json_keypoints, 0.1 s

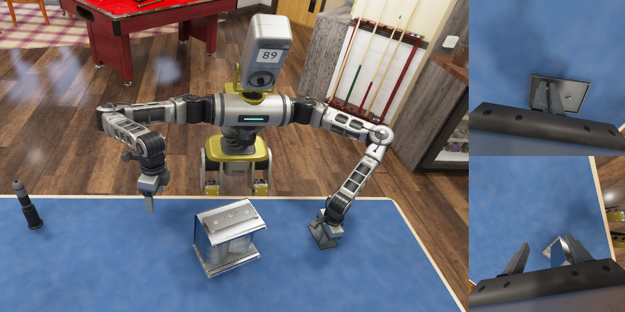R 404 -352 1023, 1 0 -100, -95 30 0, 72. L 422 260 775, -1 0 -100, -100 -6 1, 6. Base. Camera 1084 -290 1759, -75 18 -63, 15 98 11
{"right": {"points": [403.8, -352.0, 1142.7, 448.2, -365.3, 1022.9, 360.7, -337.9, 1022.5]}, "left": {"points": [422.5, 260.6, 895.1, 408.9, 259.3, 775.1, 434.8, 260.9, 775.0]}, "base": [0.0, 0.0, 0.000]}

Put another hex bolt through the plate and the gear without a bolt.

{"right": {"points": [403.8, -352.0, 1142.7, 447.9, -365.2, 1022.9, 360.9, -338.0, 1022.5]}, "left": {"points": [422.5, 260.6, 898.1, 411.9, 259.6, 778.1, 431.8, 260.7, 778.0]}}
